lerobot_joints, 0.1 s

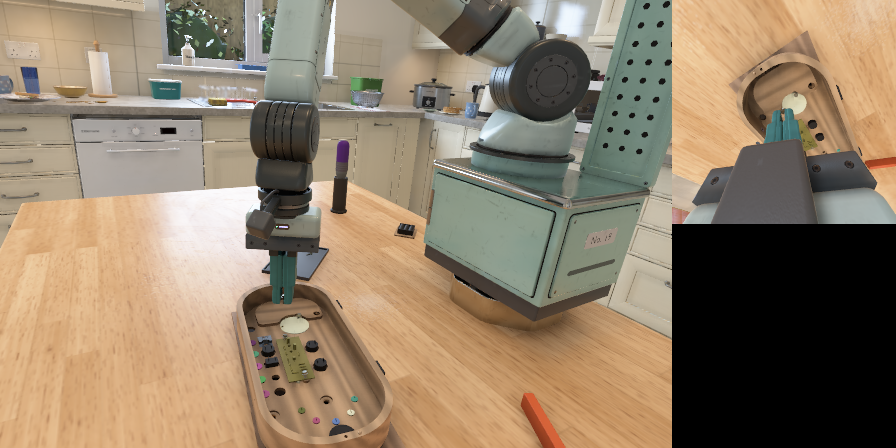R joints 32 54 34 119 115 -29 -9, 408 -57 75, 0 2 -100, -87 49 1, 5. Camera 606 414 370, -47 -81 -35, -87 48 7
{"j1.pos": 32.3, "j2.pos": 53.6, "j3.pos": 34.4, "j4.pos": 118.8, "j5.pos": 114.8, "j6.pos": -29.0, "j7.pos": -8.6, "grip.pos": 5}

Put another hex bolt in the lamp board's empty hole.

{"j1.pos": 30.2, "j2.pos": 54.8, "j3.pos": 33.6, "j4.pos": 117.7, "j5.pos": 114.1, "j6.pos": -28.7, "j7.pos": -6.9, "grip.pos": 5}
